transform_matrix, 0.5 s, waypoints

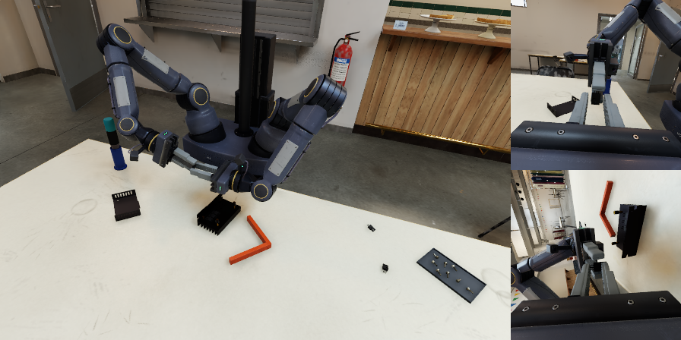R 429 -7 917, 1 94 -35, 0 -35 -94, 18. L 431 14 906, 1 -100 4, -100 -1 0, 24. Base. Camera 1065 396 1420, -78 -24 -57, -33 94 6
right matrix: 1.000 0.004 0.006 0.429 -0.004 -0.348 0.937 -0.007 0.006 -0.937 -0.348 0.917; gripper: 0.018
left matrix: -0.003 -1.000 0.005 0.431 0.040 -0.005 -0.999 0.014 0.999 -0.003 0.040 0.906; gripper: 0.024
base: 0.000 0.000 0.000

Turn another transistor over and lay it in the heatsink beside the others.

right matrix: 1.000 -0.029 0.002 0.431 -0.016 -0.504 0.864 -0.024 -0.024 -0.863 -0.504 0.913; gripper: 0.014
left matrix: -0.001 -1.000 0.006 0.427 -0.105 -0.006 -0.994 0.074 0.994 -0.002 -0.105 0.905
